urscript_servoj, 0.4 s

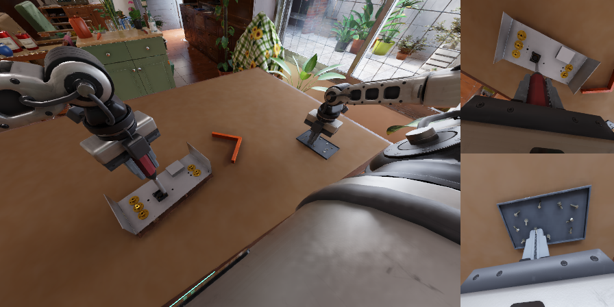R joints 32 94 -63 85 -84 59 74, 301 -580 15, 0 0 -100, -99 -11 0, 2. L joints 95 18 -91 103 -85 89 109, 385 10 178, 0 0 -100, 41 -91 0, 28. Torso joints 368. Base. Head -33 50. Camera 105 -42 477, 54 -35 -77, -55 -84 0
servoj([0.5532, 1.6390, -1.0948, 1.4920, -1.4576, 1.0306, 1.2989]) # right
rq_move(251) # right
servoj([1.6636, 0.3137, -1.5930, 1.7927, -1.4846, 1.5606, 1.8992]) # left
rq_move(189) # left
set_torso([0.368])
set_base([0.000, 0.000, 0.0000])
set_head([-0.5775, 0.8715])

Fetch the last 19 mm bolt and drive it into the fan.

servoj([0.5526, 1.6370, -1.0959, 1.4894, -1.4563, 1.0303, 1.2972]) # right
rq_move(255) # right
servoj([1.6554, 0.3131, -1.5996, 1.7931, -1.4945, 1.5535, 1.8992]) # left
rq_move(255) # left
set_base([0.000, 0.000, 0.0001])
set_head([-0.5754, 0.8702])
